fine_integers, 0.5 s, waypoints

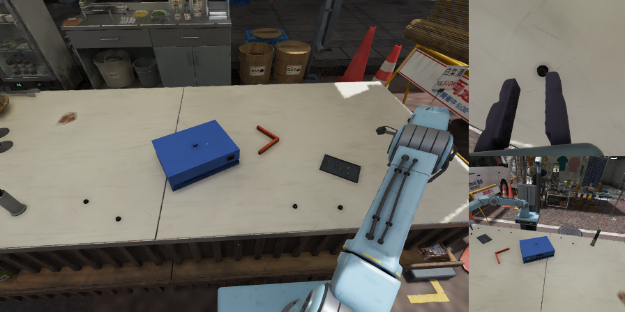R 580 -459 77, 6 10 -99, 85 -52 0, 28. Base. Camera 20 180 705, 69 -4 -72, -6 -100 0
58004,-45879,7679,-26868,-15095,-1492,2765,0,0,0

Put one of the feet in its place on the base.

55453,-48197,4206,-28454,-11900,-1773,2765,3,20,1
